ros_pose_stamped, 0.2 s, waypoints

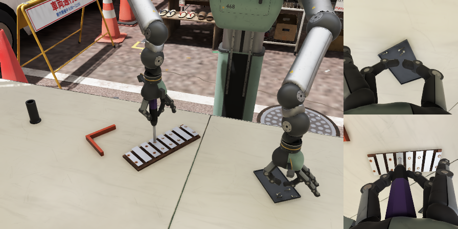R 571 -250 147, -4 -1 -100, -83 55 3, 21, tips 0 -21 144, 23 87 142, 0 18 145, -23 78 145. L 699 224 49, 6 3 -100, -3 -100 -3, 5, tips 0 12 129, 23 -102 129, 0 -11 131, -23 -102 129. Base. Camera 1503 81 808, -80 -23 -56, -28 96 1
right_pose: {position: {x: 0.5706, y: -0.2498, z: 0.1475}, orientation: {x: 0.474, y: -0.880, z: -0.004, w: 0.020}}
right_gripper: {position: 0.0212}
right_thumb: {thumb_x: 0.0000, thumb_y: -0.0213, thumb_z: 0.1439}
right_index: {index_x: 0.0230, index_y: 0.0867, index_z: 0.1415}
right_middle: {middle_x: 0.0000, middle_y: 0.0176, middle_z: 0.1447}
right_ring: {ring_x: -0.0230, ring_y: 0.0776, ring_z: 0.1452}
left_pose: {position: {x: 0.6994, y: 0.2242, z: 0.0487}, orientation: {x: -0.999, y: 0.013, z: -0.029, w: 0.014}}
left_gripper: {position: 0.0051}
left_thumb: {thumb_x: 0.0000, thumb_y: 0.0123, thumb_z: 0.1289}
left_index: {index_x: 0.0230, index_y: -0.1023, index_z: 0.1290}
left_middle: {middle_x: 0.0000, middle_y: -0.0106, middle_z: 0.1308}
left_ring: {ring_x: -0.0230, ring_y: -0.1023, ring_z: 0.1290}
base: {forward: 0.0000, left: 0.0000, turn_left: 0.000}

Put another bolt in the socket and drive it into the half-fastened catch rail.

right_pose: {position: {x: 0.5698, y: -0.2505, z: 0.1431}, orientation: {x: 0.474, y: -0.880, z: -0.004, w: 0.022}}
right_gripper: {position: 0.0068}
right_thumb: {thumb_x: 0.0000, thumb_y: 0.0020, thumb_z: 0.1339}
right_index: {index_x: 0.0230, index_y: 0.0887, index_z: 0.1399}
right_middle: {middle_x: 0.0000, middle_y: -0.0172, middle_z: 0.1249}
right_ring: {ring_x: -0.0230, ring_y: 0.0776, ring_z: 0.1453}
left_pose: {position: {x: 0.6998, y: 0.2240, z: 0.0486}, orientation: {x: -0.999, y: 0.013, z: -0.029, w: 0.014}}
left_thumb: {thumb_x: 0.0000, thumb_y: 0.0126, thumb_z: 0.1289}
left_index: {index_x: 0.0230, index_y: -0.1022, index_z: 0.1292}
left_middle: {middle_x: 0.0000, middle_y: -0.0099, middle_z: 0.1307}
left_ring: {ring_x: -0.0230, ring_y: -0.1020, ring_z: 0.1293}
base: {forward: -0.0001, left: -0.0001, turn_left: 0.000}
